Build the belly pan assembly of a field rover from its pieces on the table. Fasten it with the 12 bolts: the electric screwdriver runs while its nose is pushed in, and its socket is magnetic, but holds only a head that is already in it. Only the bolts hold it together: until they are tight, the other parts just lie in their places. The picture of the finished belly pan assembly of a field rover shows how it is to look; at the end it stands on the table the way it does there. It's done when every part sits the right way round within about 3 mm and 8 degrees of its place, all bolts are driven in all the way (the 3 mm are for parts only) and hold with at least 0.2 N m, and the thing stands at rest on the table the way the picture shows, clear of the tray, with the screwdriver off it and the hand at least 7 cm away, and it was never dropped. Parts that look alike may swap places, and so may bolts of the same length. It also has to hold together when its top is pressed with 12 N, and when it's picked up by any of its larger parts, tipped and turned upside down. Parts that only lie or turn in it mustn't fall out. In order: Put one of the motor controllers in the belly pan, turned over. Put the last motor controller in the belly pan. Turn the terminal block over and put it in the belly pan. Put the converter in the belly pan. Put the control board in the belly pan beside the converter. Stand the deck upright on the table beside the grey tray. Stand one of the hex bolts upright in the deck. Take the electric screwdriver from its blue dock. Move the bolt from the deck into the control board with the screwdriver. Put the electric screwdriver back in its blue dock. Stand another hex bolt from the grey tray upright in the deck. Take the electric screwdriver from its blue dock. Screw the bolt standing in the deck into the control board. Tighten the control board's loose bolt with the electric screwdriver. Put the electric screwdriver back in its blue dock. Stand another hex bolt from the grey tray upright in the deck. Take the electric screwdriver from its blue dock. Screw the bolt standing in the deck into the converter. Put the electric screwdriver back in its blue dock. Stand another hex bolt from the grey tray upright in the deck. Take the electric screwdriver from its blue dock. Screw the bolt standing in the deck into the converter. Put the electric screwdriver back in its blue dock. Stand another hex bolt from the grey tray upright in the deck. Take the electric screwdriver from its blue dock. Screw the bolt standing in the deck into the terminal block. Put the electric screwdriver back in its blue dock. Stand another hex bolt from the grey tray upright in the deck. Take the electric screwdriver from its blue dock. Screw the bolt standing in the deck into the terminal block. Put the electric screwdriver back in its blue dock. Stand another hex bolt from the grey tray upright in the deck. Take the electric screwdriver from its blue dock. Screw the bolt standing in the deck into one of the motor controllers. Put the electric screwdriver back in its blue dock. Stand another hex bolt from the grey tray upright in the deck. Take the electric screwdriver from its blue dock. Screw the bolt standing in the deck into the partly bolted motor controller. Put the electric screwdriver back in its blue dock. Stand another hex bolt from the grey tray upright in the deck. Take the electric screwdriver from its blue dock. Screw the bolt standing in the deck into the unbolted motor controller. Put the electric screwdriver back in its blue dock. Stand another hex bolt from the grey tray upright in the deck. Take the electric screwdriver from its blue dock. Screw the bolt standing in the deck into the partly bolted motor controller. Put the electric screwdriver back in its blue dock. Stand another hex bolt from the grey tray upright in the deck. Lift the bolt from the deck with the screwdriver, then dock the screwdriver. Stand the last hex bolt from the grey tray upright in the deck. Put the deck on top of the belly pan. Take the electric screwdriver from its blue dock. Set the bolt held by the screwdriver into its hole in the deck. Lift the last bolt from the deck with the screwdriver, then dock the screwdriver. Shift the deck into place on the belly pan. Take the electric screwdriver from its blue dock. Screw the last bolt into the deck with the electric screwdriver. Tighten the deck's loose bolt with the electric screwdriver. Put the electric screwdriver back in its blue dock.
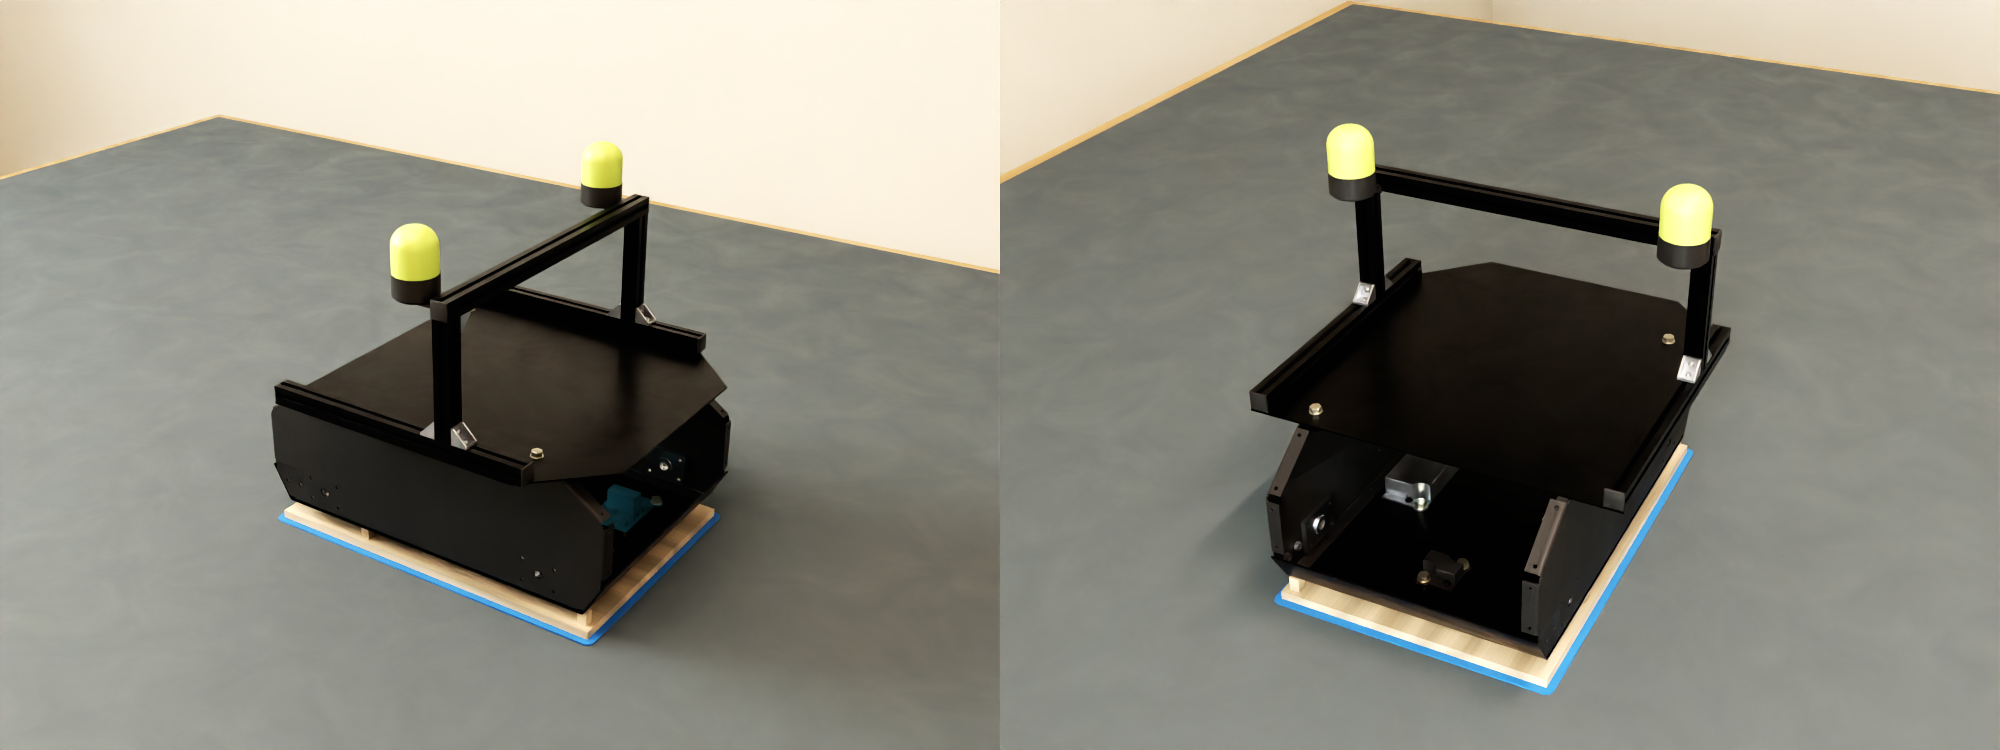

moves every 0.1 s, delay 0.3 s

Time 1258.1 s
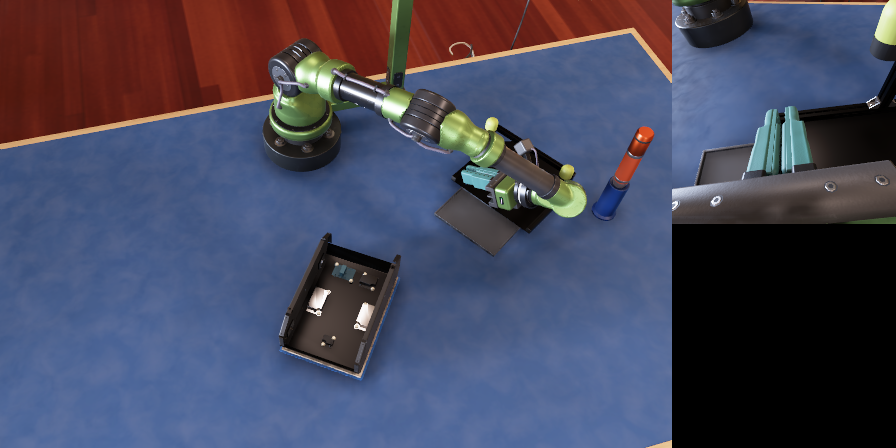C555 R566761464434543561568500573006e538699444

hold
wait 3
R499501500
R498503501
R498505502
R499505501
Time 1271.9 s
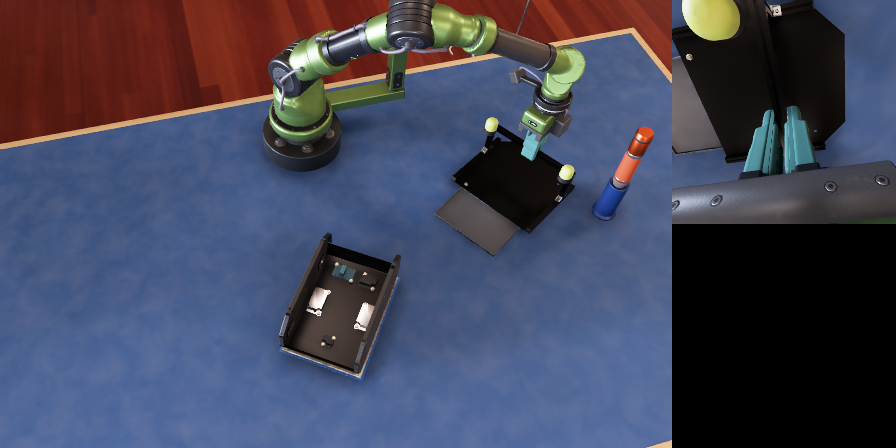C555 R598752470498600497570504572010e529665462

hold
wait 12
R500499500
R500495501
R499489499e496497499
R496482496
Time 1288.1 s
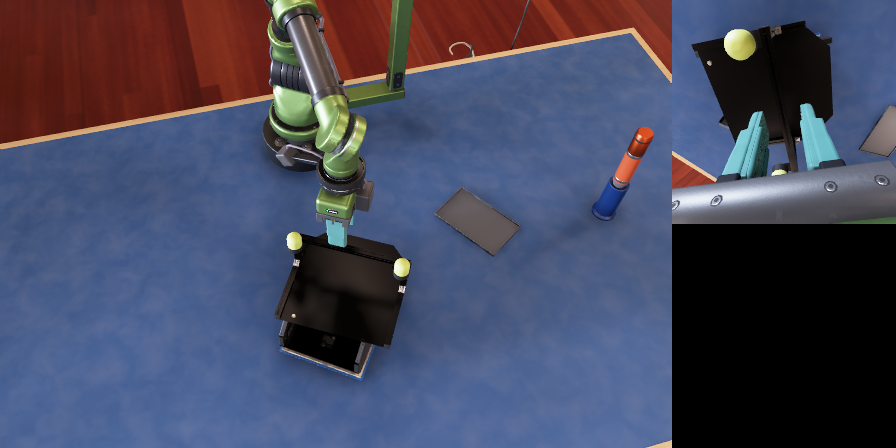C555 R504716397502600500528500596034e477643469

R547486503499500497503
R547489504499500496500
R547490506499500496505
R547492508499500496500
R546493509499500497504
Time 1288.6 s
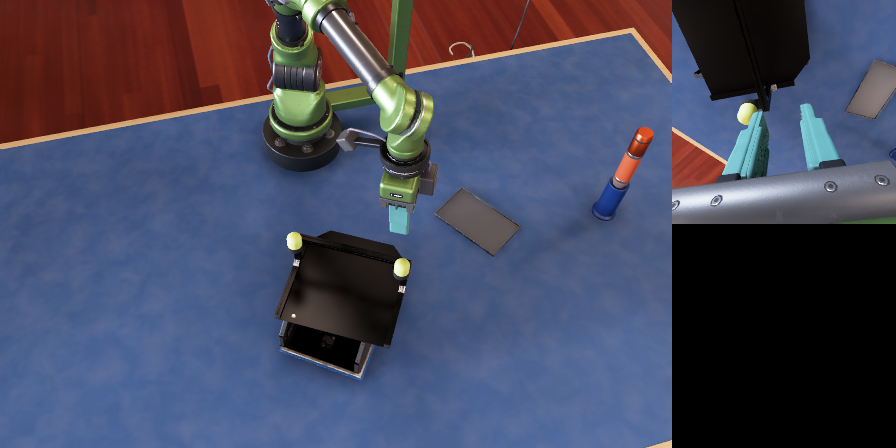C555 R525708397506600498528500596034e482645464

R546494510499500497500
R545495511499500496500
R545495512499500496500
R545496514499500496503e519509491
R545497516499500497500
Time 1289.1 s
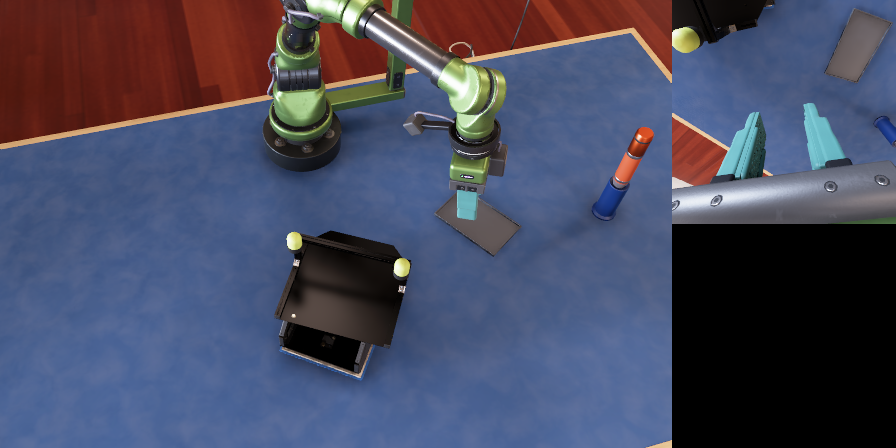C555 R551703401512599496528500596040e490648458

R544498518499500497500
R544499520499500496500
R542500520499500496503
R541500522499500497500
R541501523499500497500
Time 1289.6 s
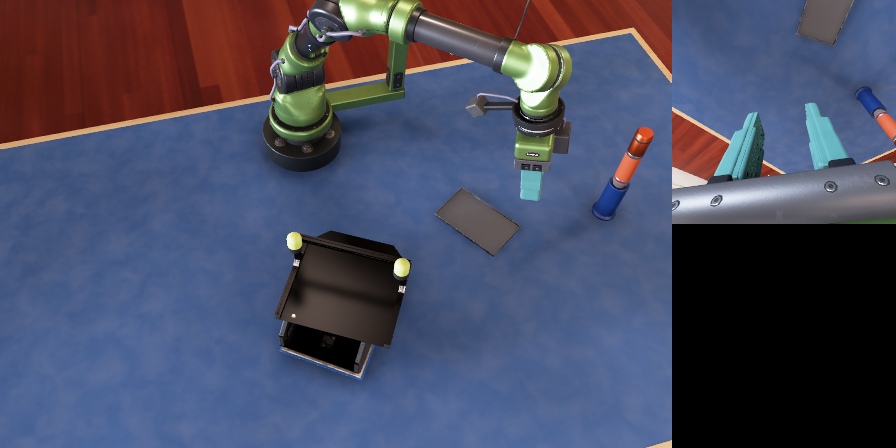C555 R579701410519598494529500596043e502653454

R541502524499500496500
R540502525499500497503
R539503527499500497500
R538505528499500497500
R538506529499500496500
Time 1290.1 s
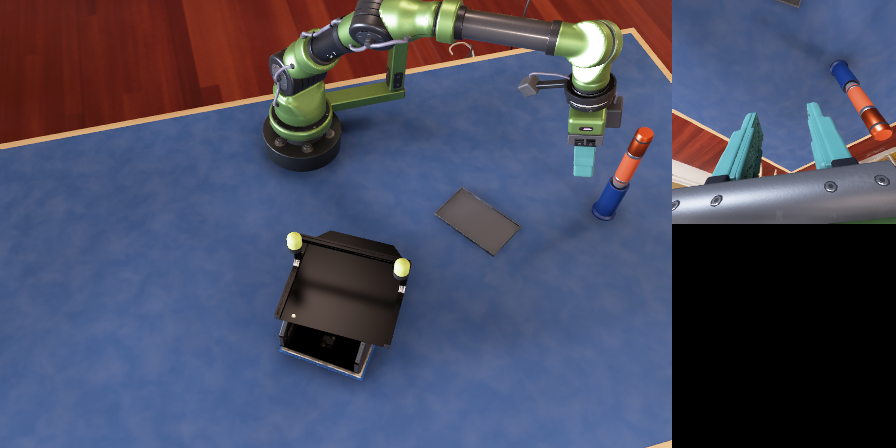C555 R599701421524597493529500596046e517659456

R538507530499500496500
R535508529499500497500
R531508527499500498503
R523506520499500498500
R515504513
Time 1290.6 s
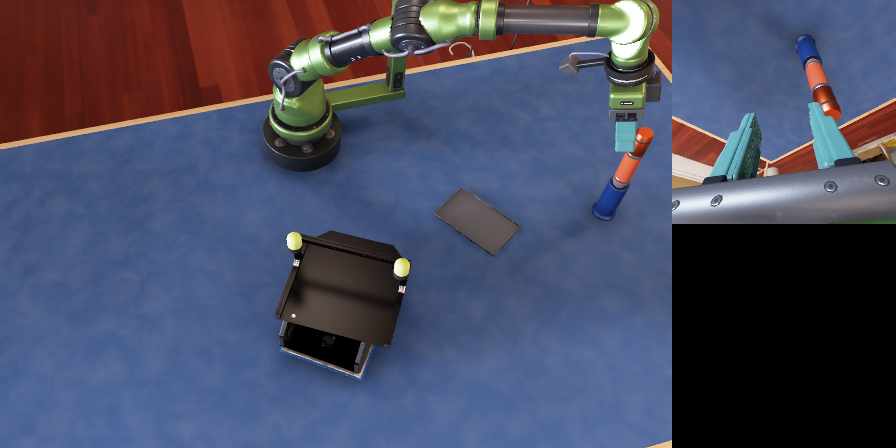C555 R623704438530595491529500596049e533668462

R508501505
hold
R500500500
hold
hold
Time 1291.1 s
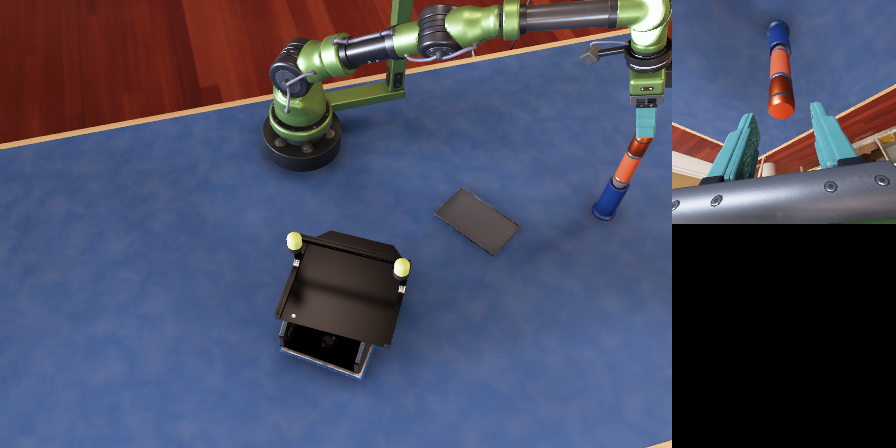C555 R634707448532594490529500596052e543677470

hold
hold
hold
hold
hold
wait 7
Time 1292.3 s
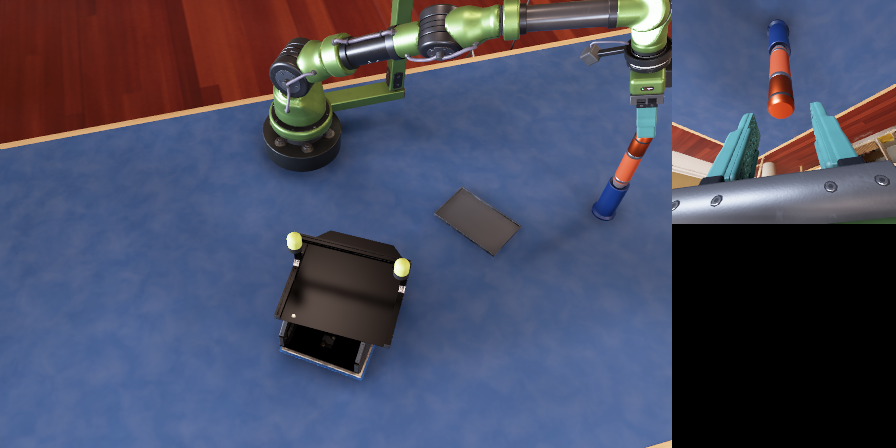C555 R634707448532594490529500596052e543677470

hold
hold
hold
hold
hold
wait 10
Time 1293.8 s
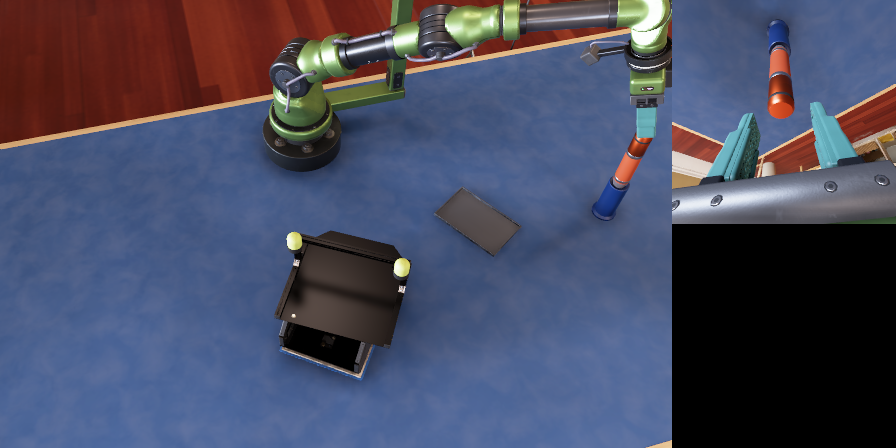C555 R634707448532594490529500596052e543677470

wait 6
R501505500
R503514499501500500500
R505525497502500501500
R507535497
R508537498501500501500
R506532498501500501500
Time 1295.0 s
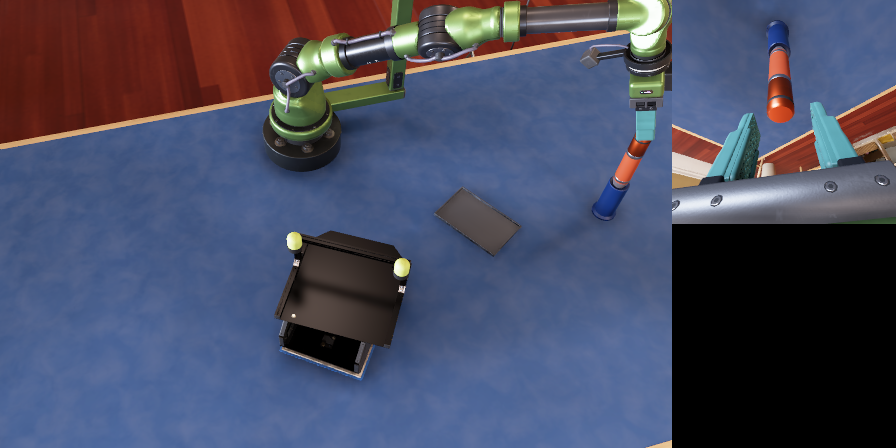C555 R634709447532594491529500596052e543677469

R504524499e502509492
R502516500
R500509500
hold
hold
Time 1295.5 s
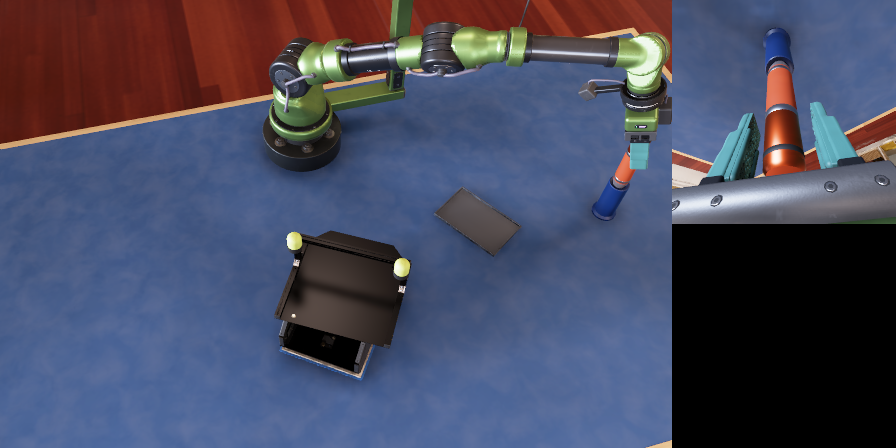C555 R638727446530595493529498596052e545682465

R500500500
R500500500500500500460
R500500500500500500460
R500500500500500500460
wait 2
R500500500500500500461
